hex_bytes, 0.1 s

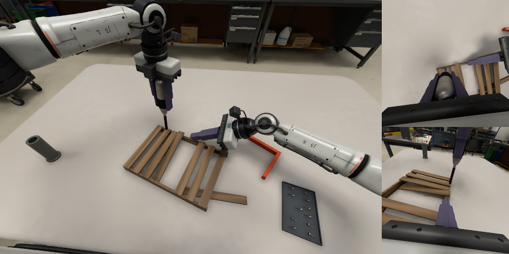R 14 469 372, -81 54 25, 29 -1 96, 0. L -95 350 424, 0 100 1, 87 1 -50, 36. Base. Head 6 48. Camera 509, 0 74 67, 100 0 0

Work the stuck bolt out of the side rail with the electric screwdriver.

800800800800800800FFF800800800800800800FF0800800800800800
